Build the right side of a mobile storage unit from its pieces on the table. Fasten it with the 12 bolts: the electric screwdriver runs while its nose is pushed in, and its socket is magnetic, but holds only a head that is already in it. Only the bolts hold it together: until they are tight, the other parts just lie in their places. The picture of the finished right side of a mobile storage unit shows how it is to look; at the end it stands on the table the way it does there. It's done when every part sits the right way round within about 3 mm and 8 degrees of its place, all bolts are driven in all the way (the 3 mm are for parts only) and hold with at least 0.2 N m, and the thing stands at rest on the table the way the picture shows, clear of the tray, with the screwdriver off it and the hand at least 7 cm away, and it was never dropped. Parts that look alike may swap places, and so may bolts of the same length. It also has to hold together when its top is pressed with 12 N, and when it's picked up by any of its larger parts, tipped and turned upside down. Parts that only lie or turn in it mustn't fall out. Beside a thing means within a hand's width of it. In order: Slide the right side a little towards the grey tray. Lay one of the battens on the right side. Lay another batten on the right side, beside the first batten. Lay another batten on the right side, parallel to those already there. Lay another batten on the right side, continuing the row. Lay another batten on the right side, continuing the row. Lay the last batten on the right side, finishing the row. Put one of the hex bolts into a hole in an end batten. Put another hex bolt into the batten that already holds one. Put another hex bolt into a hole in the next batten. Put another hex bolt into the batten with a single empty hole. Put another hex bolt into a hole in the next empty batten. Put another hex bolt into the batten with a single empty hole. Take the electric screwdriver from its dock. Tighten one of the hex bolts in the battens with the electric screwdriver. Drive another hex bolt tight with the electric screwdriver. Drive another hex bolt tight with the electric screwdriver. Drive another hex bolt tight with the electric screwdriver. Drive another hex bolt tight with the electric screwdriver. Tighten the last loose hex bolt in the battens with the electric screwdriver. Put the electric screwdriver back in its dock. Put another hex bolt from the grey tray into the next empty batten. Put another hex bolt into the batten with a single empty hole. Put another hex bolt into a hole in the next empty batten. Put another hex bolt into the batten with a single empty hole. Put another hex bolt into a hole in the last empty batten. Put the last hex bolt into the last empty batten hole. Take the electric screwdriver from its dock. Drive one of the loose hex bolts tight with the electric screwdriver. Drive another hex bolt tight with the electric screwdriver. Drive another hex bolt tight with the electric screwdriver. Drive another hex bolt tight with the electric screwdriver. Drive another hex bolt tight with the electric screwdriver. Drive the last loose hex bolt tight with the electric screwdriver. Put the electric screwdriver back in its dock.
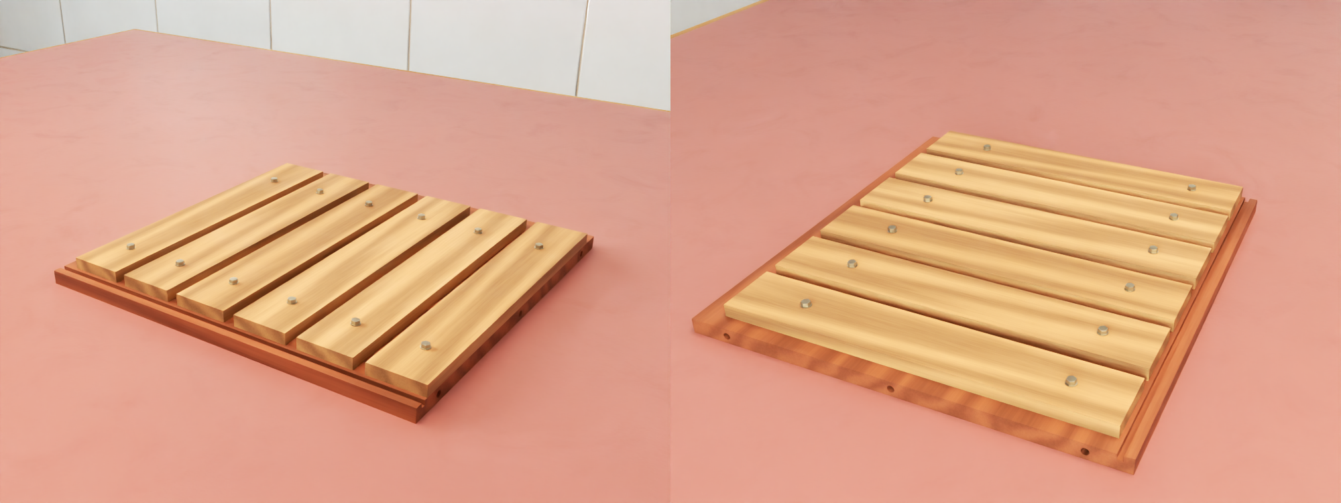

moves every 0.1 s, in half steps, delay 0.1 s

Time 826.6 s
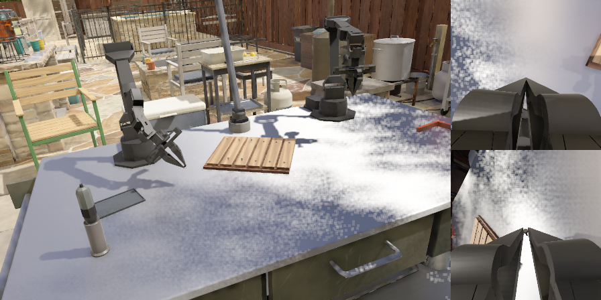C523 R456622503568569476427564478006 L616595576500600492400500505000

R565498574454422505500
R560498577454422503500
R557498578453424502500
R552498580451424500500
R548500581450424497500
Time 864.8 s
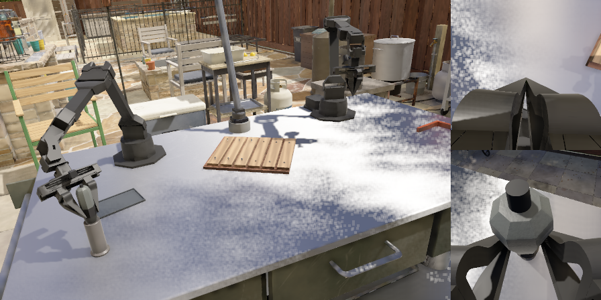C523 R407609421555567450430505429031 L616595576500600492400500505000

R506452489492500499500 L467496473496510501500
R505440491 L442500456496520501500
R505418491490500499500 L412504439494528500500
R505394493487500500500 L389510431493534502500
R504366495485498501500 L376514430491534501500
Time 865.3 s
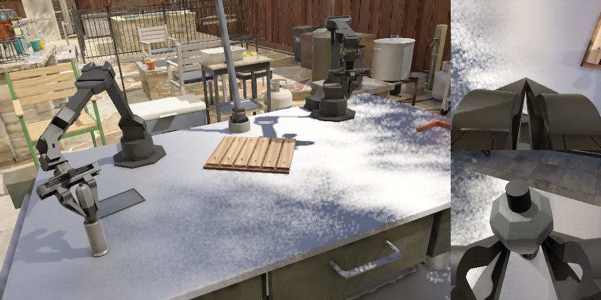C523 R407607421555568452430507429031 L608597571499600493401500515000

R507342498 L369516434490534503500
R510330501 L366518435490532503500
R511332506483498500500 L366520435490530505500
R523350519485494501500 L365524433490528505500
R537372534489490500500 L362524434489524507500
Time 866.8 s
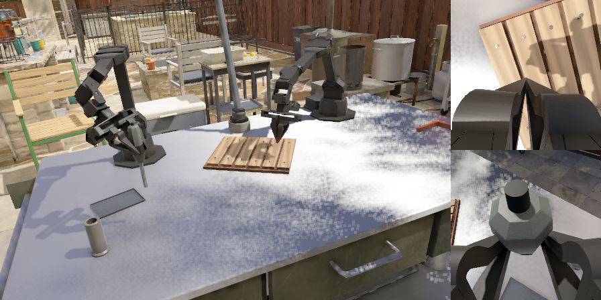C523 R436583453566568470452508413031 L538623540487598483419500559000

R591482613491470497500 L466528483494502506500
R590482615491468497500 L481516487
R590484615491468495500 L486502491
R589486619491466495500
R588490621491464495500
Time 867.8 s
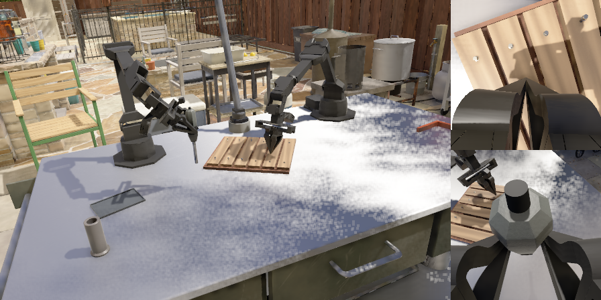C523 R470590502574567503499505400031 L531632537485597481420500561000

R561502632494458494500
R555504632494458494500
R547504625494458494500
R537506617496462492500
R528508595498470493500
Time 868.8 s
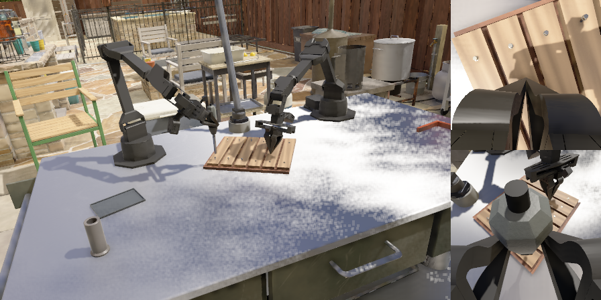C523 R483599538567567531539503408031 L531632537485597481420500561000

hold
R503492499
hold
hold
hold
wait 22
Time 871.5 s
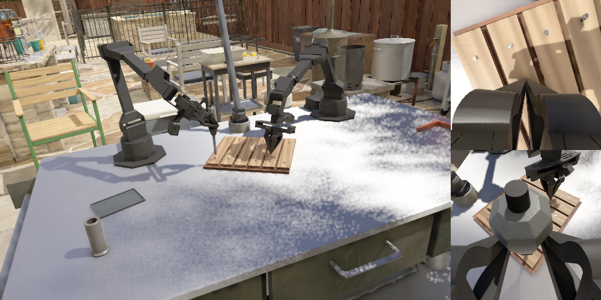C523 R483600538567567531539504408031 L531633537485597481420500561000

hold
hold
hold
hold
hold
L492484497
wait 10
R504490499
R504492499499500497500
R504494501
R502498501
R501500503
R501500503
R501500503499500497500
R501500503
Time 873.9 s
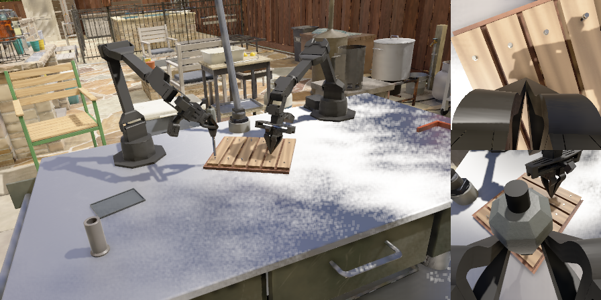C523 R482601538567568531539504408031 L531633537485597481420500561000

R502500501
R502498501499500497500
R502496501
R502496501499500497500
hold
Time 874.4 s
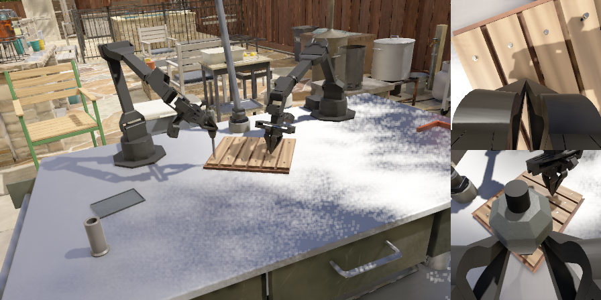C523 R482603538566568531539504408031 L531633537485597481420500561000

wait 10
R502494501
hold
hold
hold
hold
R502496501
R503496499
R506492496
R506490494497500497500
R509490493
hold
R509490493499500497500
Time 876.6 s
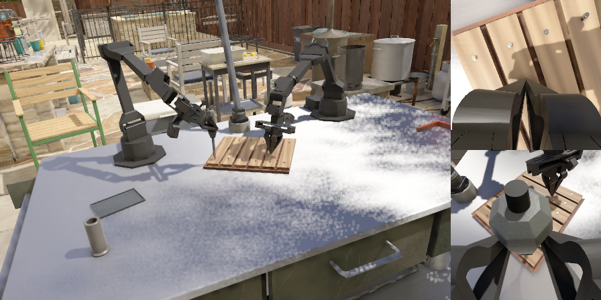C523 R482603538567568531539504408031 L531633537485597481420500561000

R506490494
R503492499
R499494502498498499500
R497494503
hold
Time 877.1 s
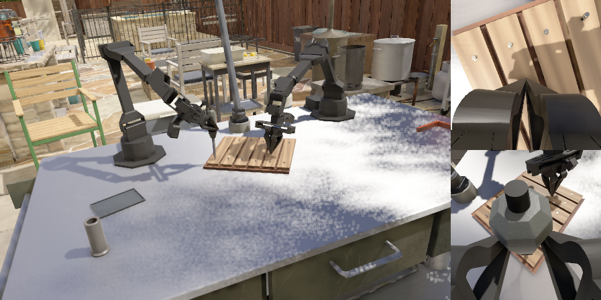C523 R482603538567568531539504408031 L531633537485597481420500561000

R497496503
R497496501
R501494498496500499500
R504494495
hold
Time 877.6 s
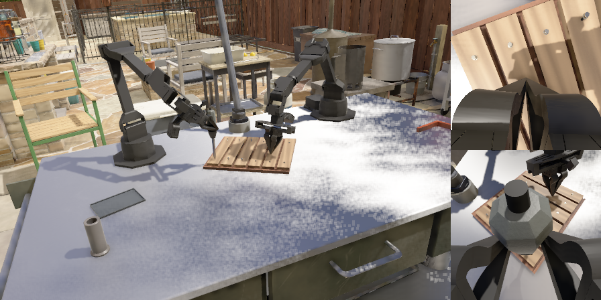C523 R482603538566568531540504408031 L531633537485597481420500561000

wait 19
R501500496498500499500
R501504498
R498506499500500500500
R498508499499500502500
R496508501
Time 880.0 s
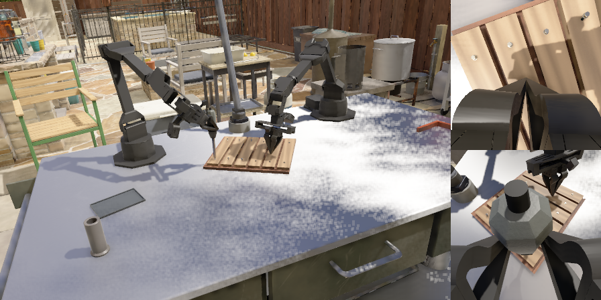C523 R482603538566568531540503408031 L531633537485597481420499561000

R496510501
hold
hold
hold
hold
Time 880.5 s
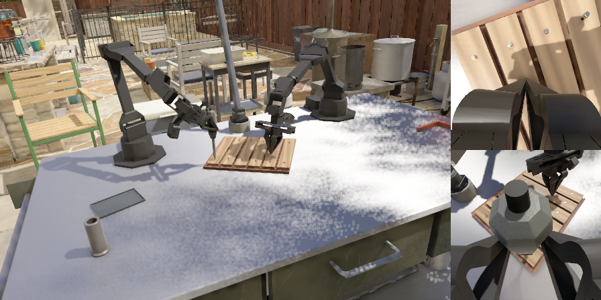C523 R482603538566568531539503408031 L531633537485597481421499561000

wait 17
L493482495
R495506502499498502500
R495508502 L492484497
hold
R495510502 L492484497
R495510502
R495512502
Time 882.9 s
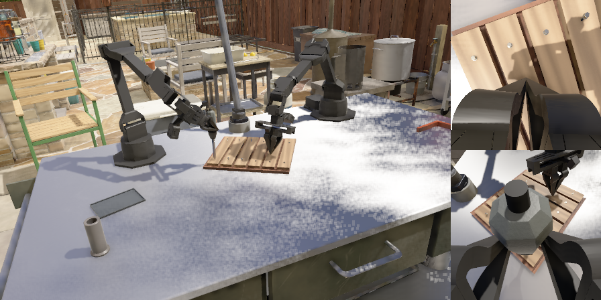C523 R482604538566568531540503408031 L531633537485597481421499561000

hold
hold
R495510502
hold
R495510502
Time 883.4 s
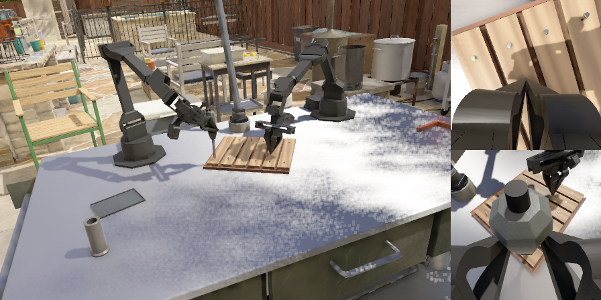C523 R482604538566568531540503408031 L531633537485597481421499561000

R495512502501500504500
hold
hold
hold
hold
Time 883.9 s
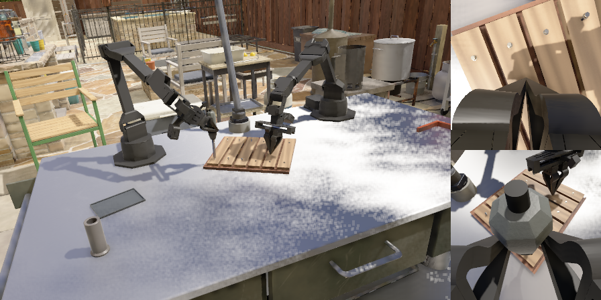C523 R482604538566568531539503408031 L531633537485597481421499561000

R495512502
hold
hold
R495512502
hold
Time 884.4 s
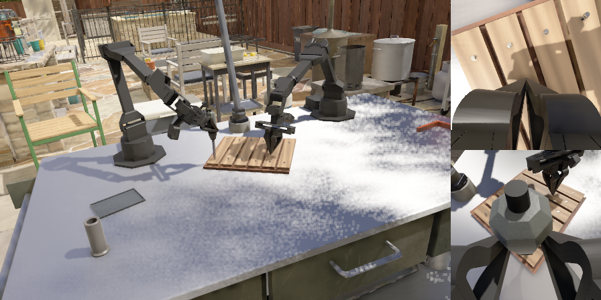C523 R482604538566568531539503408031 L531633537485597481421499561000

hold
R493512502
hold
hold
hold
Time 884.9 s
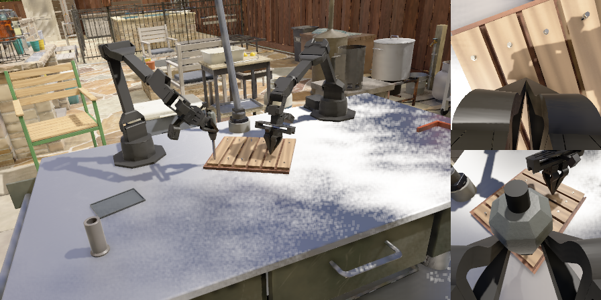C523 R482605538566568531539503408031 L531633537485597481421499561000

R492512504
hold
R493512502
hold
R493512502
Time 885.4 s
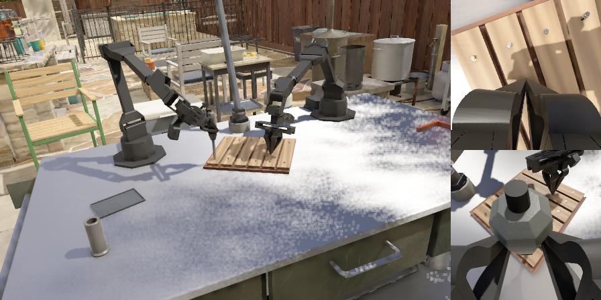C523 R482605538566568531539503408031 L531633537485597481421499561000

R493514502
hold
hold
hold
hold
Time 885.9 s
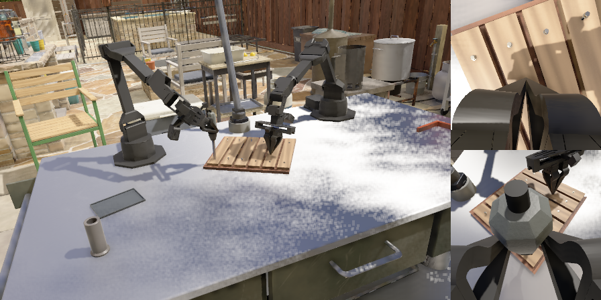C523 R482605538566568531539503408031 L531633537485597481421499561000

R493514502
hold
hold
hold
hold
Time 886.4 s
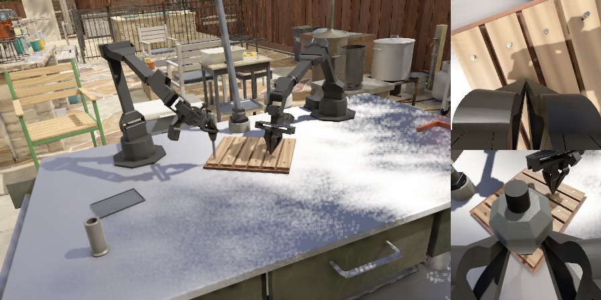C523 R482605538566568531539503408031 L531633537485597481421499561000

hold
hold
R493514502
hold
hold
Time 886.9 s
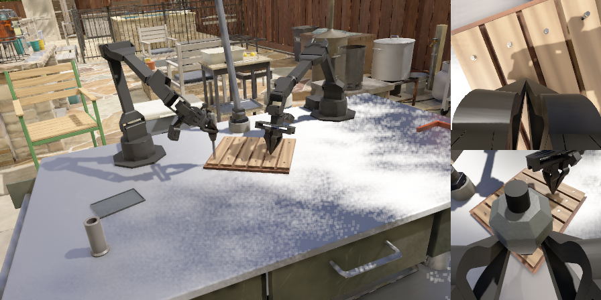C523 R482605538566568531539503408031 L531633537485597481421499561000

L494486498
L494488498
L496492501499500502500
L497496501
R493514502 L499500504500500500500
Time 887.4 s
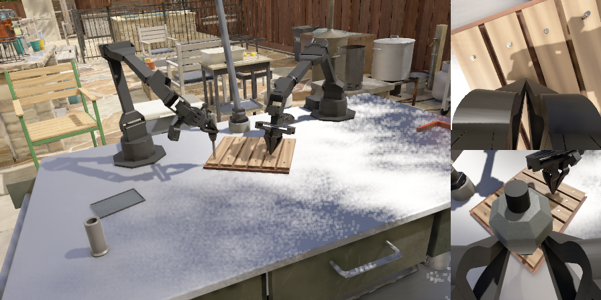C523 R482606538566568531539503408031 L531634538485597481420499561000

L499500504500500500500
L499502504
hold
R495512502 L499504504
hold
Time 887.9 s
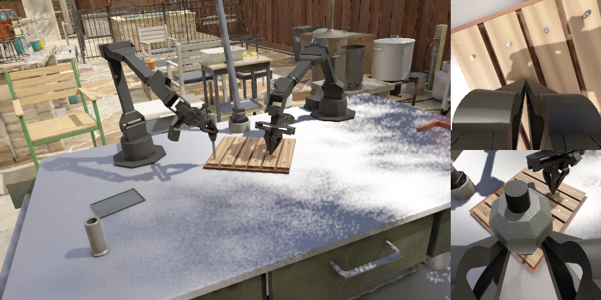C523 R482606538566568531540503408031 L531634538485597481420499561000

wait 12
R494510504501498504500 L498502506
R495508502499498504500
R495504502
R497500501499498502500
R497494501500500500500
R500490500498500499500
R503484499499500497500
R505480498499502497500
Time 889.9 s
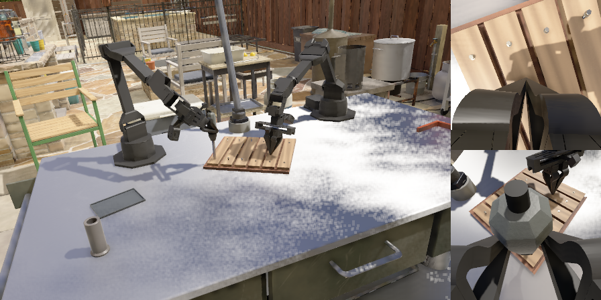C523 R482605538566568531540503408031 L531634538485597481421499561000

R508476496499502496500
R508474494498502495500
R510470495498502493500
R511464493496502492500
R511456493
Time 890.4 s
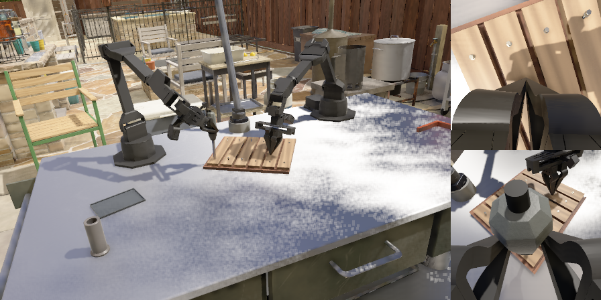C523 R482605538566568531539503408031 L531634538485597481421499561000

R512448491497502490500
R513440494 L499500504
R520436490495506490500 L497492501499500502500
R539432480494518492500 L492480497497500503500
R558434474494530494500 L491468495496500505500
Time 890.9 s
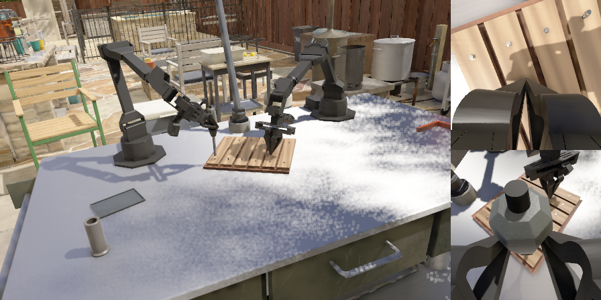C523 R483600538567568530537504407031 L531634538485597481421499561000

R575448474496536494500 L490458492494500506500
R576468478499536496500 L489450490
R560490486501528496500 L489444490491500507500
R538504490503518497500 L487442489
R520502490499510496500 L488442487
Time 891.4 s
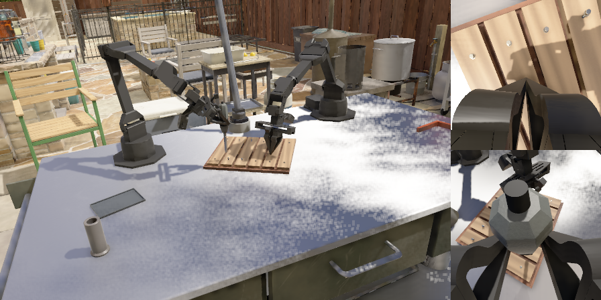C523 R494598534571568516516506401031 L531634538485597481420499561000

R510498491
R506496496 L487442489
hold
hold
R505490498
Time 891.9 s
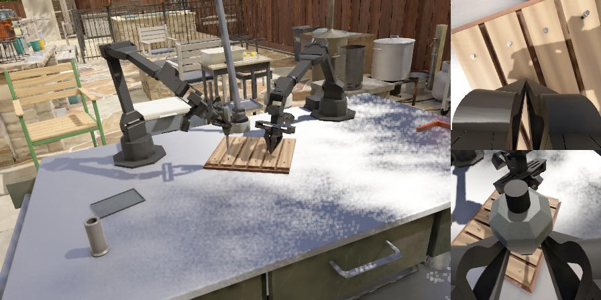C523 R495600533572568514513506401031 L531633538485597481420499561000

hold
hold
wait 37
R504488499
R504490499
R503494499
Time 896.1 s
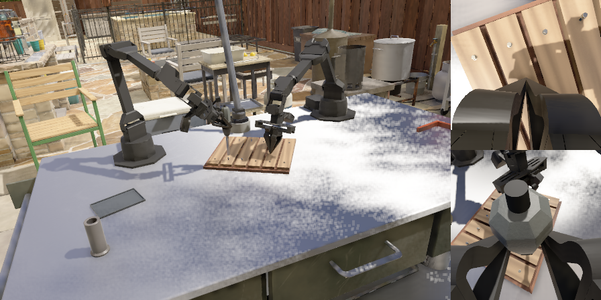C523 R495600533572568514513506401031 L531633538485597481420499561000

R503496499
R503498499497500497500
R501500498
R501500498
R501500498
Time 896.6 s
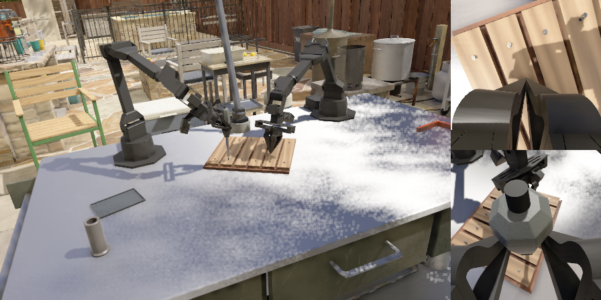C523 R494602533572568513513505401031 L531632538485597481420499561000

R503498499
R503496499
R503494499499502497500
hold
hold
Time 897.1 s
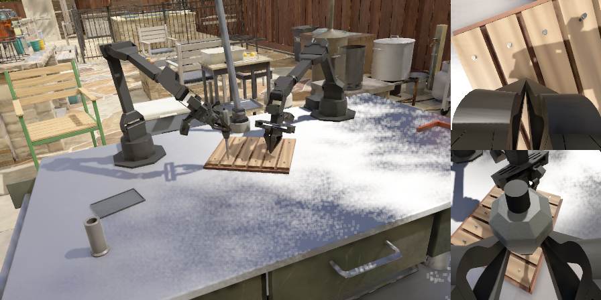C523 R494603533572568513513505401031 L531632538485597481420499561000

hold
hold
hold
hold
hold
L489450490
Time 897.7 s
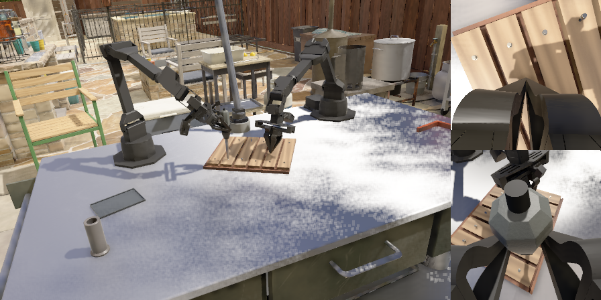C523 R494603534572569513513505401031 L531632538485597481420499561000

hold
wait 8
R503492499499500497500
R503496499
R503498499498500499500
R500500500
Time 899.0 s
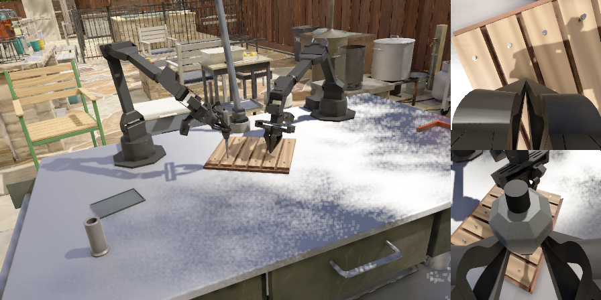C523 R494603534572569513513505401031 L531632538484597481421499561000

R500502500
R498504499
R498506499499500502500
R497508501
R497510501
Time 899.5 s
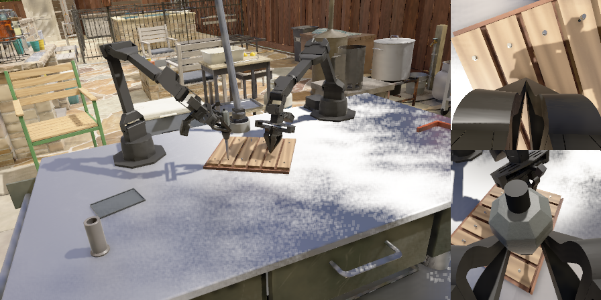C523 R494604534572569513513505401031 L531632538484597481421499561000

R496512501
R496512501
R496512501499498502500
hold
hold
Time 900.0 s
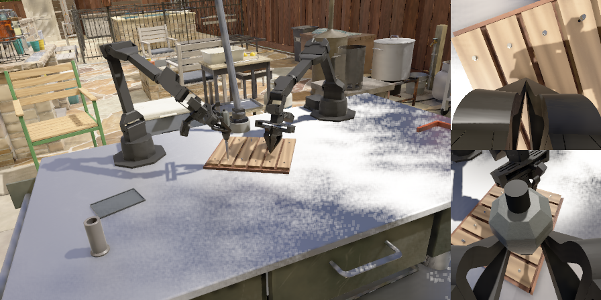C523 R494604534572569513513505401031 L531632538484597481421499561000

hold
hold
R496510501
hold
R496512501
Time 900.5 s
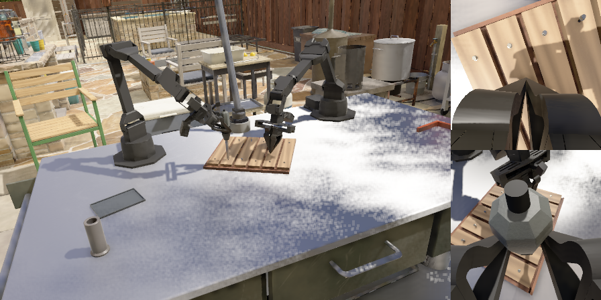C523 R494604534572569513513505401031 L531632538484597481421499561000

hold
hold
R496512499
hold
hold
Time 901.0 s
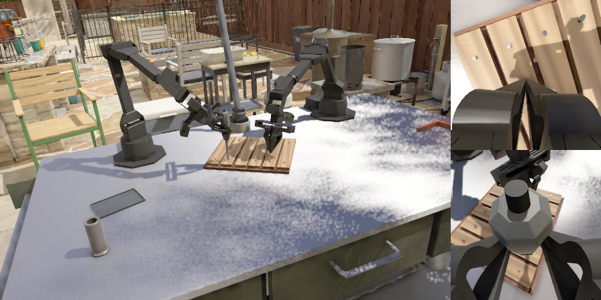C523 R494605534572569513514505401031 L531632538484597481421499561000

hold
hold
R496512501
hold
R497512501501500504500
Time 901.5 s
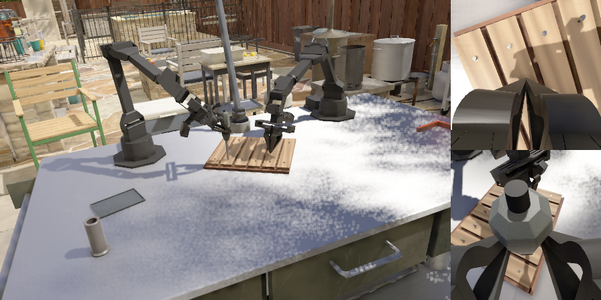C523 R494605534572569513514505401031 L531632538484597481421499561000

hold
R496512501
hold
R496512501
R496514501
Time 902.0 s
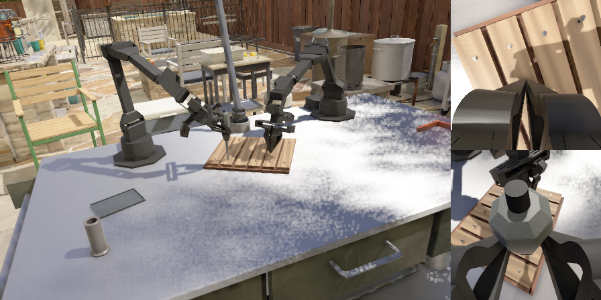C523 R494605534572569513513505401031 L531632538484597481421499561000

hold
R495514502
hold
R495514502
hold
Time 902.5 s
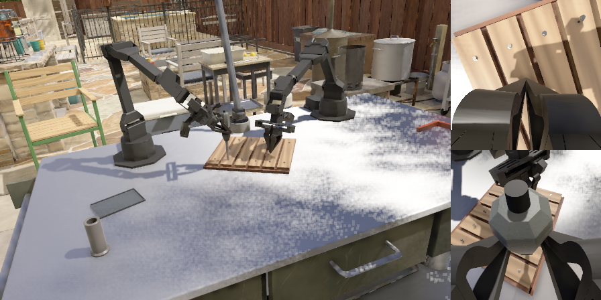C523 R494605534571569513513505401031 L531632538484597481421499561000

hold
R495514502
hold
R495514502
hold
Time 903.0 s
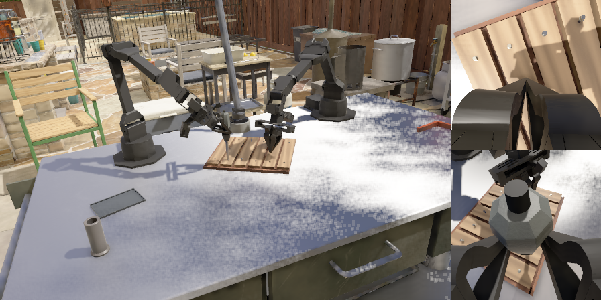C523 R494605534571569513513505401031 L531632538484597481421499561000

hold
R494514500
hold
hold
R494514500
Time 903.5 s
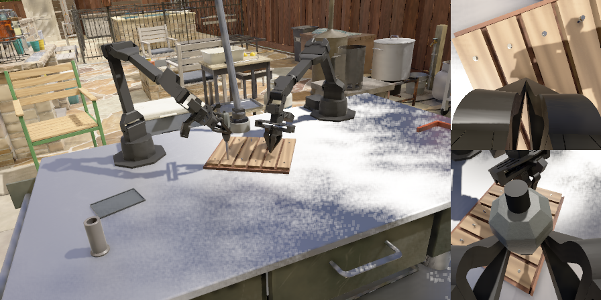C523 R494606534571569513513505401031 L531632538484597481421499561000

L490464492494500506500
R494516500 L493478495497500503500
L494488498
L494494498
L494498498497500501500
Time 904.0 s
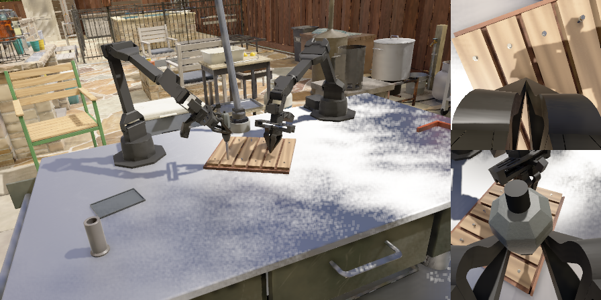C523 R494606534571569513513505401031 L531632538484597481421499561000

L496502501
L497502503500500500500
R493516502 L497502503
L498500506500500500500
L498502506
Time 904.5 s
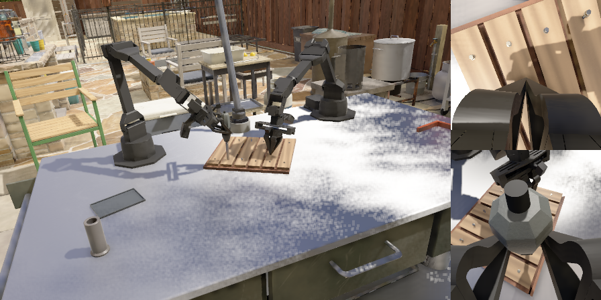C523 R494606534571569513513505401031 L531634538485597481421500561000

L498502506502500501500
hold
hold
hold
hold
